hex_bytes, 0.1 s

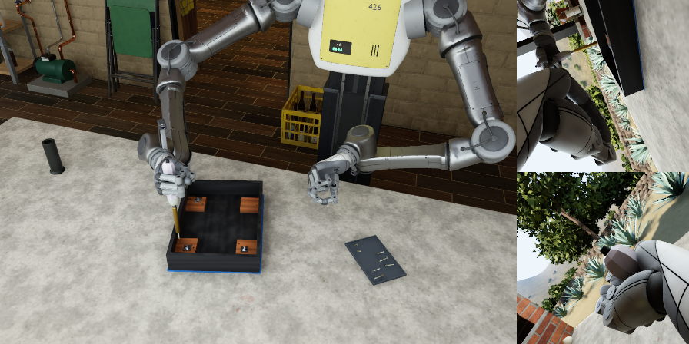R -141 618 804, 91 -4 -42, -42 -4 -91, 0, tips 23 66 114, 22 44 69, 6 44 69, -11 40 64. L 174 738 868, -6 30 -95, 100 2 -6, 0, tips 19 -47 121, 20 -54 122, 7 -49 68, -11 -46 60. Base. Camera 863, 0 59 81, 100 0 0

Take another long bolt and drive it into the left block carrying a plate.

7F17FF7FB800800800FFF800800800800800800800800800800800800800800800800800800FE9800800800800800800800800800800800800800800800
